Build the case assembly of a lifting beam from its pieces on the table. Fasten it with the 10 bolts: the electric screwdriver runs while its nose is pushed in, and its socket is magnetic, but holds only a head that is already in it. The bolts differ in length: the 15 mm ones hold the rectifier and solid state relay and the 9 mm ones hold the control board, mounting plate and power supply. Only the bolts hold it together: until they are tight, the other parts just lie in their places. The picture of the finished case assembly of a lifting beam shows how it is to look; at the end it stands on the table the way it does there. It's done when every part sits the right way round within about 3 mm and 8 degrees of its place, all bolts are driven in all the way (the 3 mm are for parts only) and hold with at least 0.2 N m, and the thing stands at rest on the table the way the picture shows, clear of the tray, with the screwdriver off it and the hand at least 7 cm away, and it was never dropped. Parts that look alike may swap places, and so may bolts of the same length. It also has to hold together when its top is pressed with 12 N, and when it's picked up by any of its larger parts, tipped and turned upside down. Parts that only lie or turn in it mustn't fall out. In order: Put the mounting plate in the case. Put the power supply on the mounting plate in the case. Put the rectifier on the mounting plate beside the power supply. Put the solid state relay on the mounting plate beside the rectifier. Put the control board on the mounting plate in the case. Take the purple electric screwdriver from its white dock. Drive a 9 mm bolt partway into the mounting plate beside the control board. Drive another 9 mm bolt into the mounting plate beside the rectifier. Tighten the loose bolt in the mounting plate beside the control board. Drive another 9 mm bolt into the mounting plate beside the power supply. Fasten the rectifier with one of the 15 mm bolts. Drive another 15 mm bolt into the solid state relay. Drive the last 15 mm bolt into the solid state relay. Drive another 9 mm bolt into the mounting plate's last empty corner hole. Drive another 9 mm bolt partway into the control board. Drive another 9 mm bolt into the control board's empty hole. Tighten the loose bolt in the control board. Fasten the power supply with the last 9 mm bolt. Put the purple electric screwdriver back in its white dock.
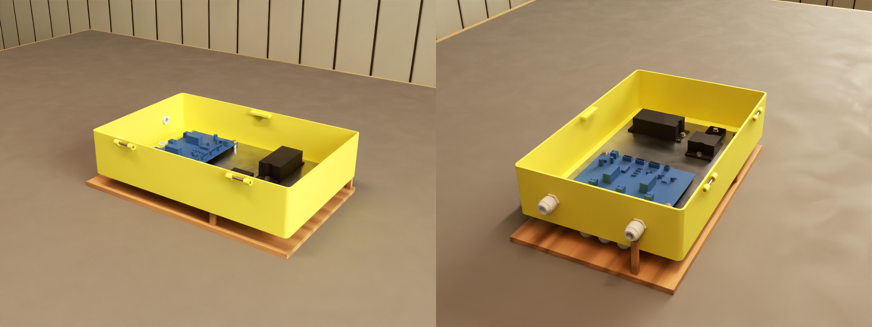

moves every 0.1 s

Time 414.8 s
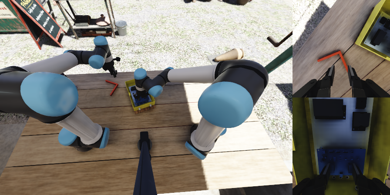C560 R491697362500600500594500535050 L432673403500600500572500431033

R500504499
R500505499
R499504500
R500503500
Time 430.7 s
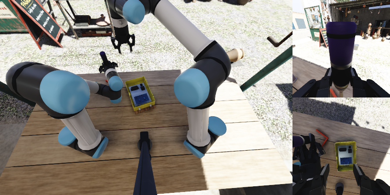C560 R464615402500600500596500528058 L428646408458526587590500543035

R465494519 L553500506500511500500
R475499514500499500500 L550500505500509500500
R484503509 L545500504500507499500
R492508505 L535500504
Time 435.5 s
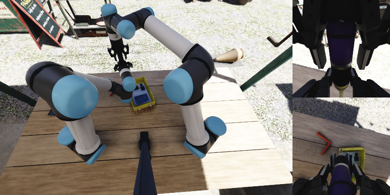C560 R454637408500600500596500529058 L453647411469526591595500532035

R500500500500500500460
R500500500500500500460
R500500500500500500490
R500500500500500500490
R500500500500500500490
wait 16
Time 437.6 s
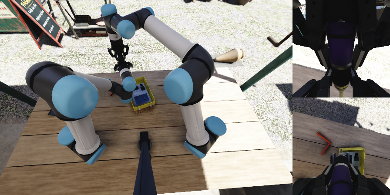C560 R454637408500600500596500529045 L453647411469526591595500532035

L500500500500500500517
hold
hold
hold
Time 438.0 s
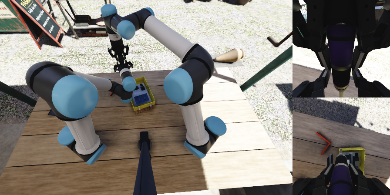C560 R454637408500600500596500529045 L453647411469526591595500532053

hold
hold
L501500498
L503500490
L505500482
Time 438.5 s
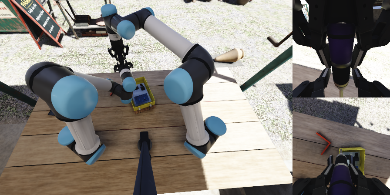C560 R454637408500600500596500529045 L454647409469526591595500532052

L507500477
L507501475
L503502474
L495504475
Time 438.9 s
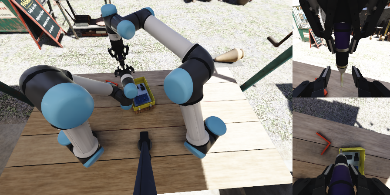C560 R454637408500600500596500529045 L456647398469526592595500532052

L483506476498499502500
L473510477494498505493
L462513480490497509500
L455516482485496512491
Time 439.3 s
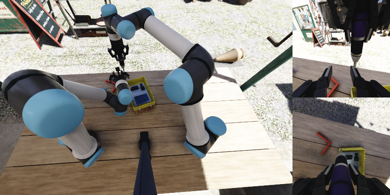C560 R454637408500600500596500529045 L445651388465530589594510533045

L452516484481495514500
L451515485478495514492
L451515485476495512500
L452515484476495510493
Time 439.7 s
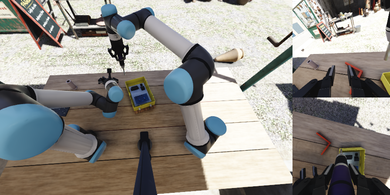C560 R454637408500600500596500529045 L424658381452547574587538532031

L452515484476496507500
L451515484475497505492
L451514484475497502500
L452514485477497500494
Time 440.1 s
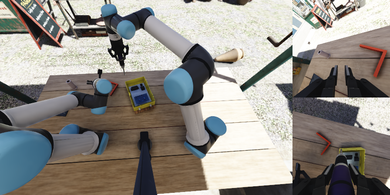C560 R454637408500600500596500529045 L403665374445565552582554519018

L452514485478498498500
L453514484478499496500
L453514484479499493500
L453515484481499491500
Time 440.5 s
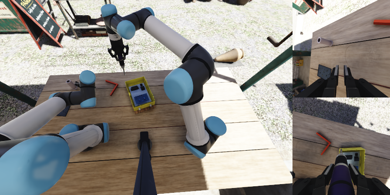C560 R454637408500600500596500529045 L382672368449581528585553502013

L454514484484499490500
L455513484486499489500
L453513485488499487500
L452514486489500486500
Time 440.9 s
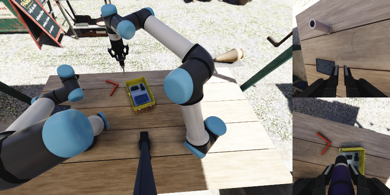C560 R454637408500600500596500529045 L362678361465593508593536493013

L453514486492500485500
L453514485494499484500
L453514486497499485500
L453514486499499487500
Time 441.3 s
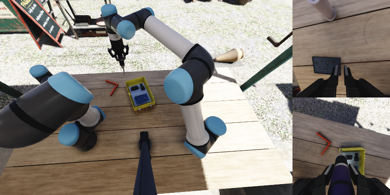C560 R454637408500600500596500529045 L341684354488599500599512492013

L455515486500499490500
L459515487500499493500
L466513490
L477511494500500500500
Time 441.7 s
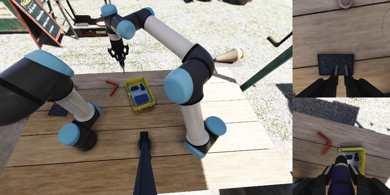C560 R454637408500600500596500529045 L324690349500600500600500493013

L489511497
L496510499
hold
hold
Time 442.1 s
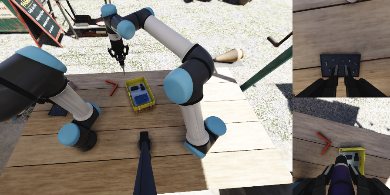C560 R454637408500600500596500529045 L321694348500600500600500493013

L501500500
hold
L500500500
hold
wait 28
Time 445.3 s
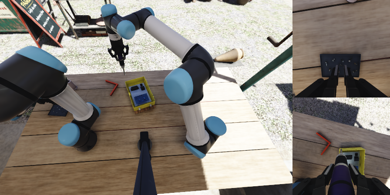C560 R454637408500600500596500529045 L321694348500600500600500493013

L499500499500498500500
L498502496500493500500
L496503493500486500500
L495504491501477500500
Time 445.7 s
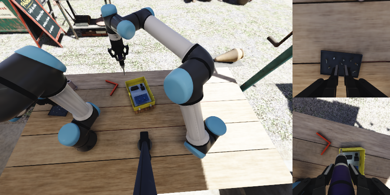C560 R454637408500600500596500529045 L320695346500600500600500508013

L494505490501470500497
L494506489500466500500
L494506489500465499500
L494506490500466500500
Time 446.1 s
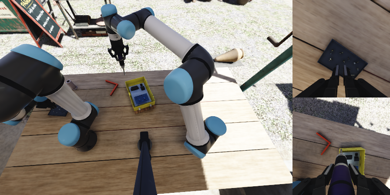C560 R454637408500600500596500529045 L317698341500600500583500556009

L494506490500470500500
L495508490500476500500
L496510492500484500500
L498512496
